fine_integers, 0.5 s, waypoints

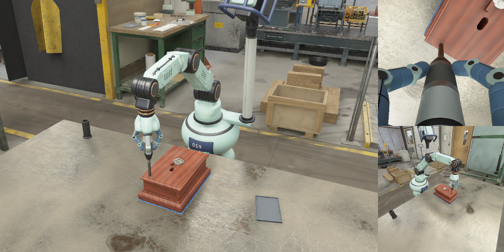R 594 -3 244, -4 -1 -100, 0 100 -1, 30, tips 0 -24 145, 21 11 145, -18 11 144. Base. Camera 1558 566 907, -82 -34 -45, -39 92 2
59422,-285,24409,3,-31027,215,2981,0,-2403,14521,2104,1073,14505,-1807,1081,14377,0,0,0

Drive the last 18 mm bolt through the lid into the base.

55953,1345,27171,571,-31023,221,1498,0,-621,13677,-297,-127,13205,277,-147,13078,0,1,0
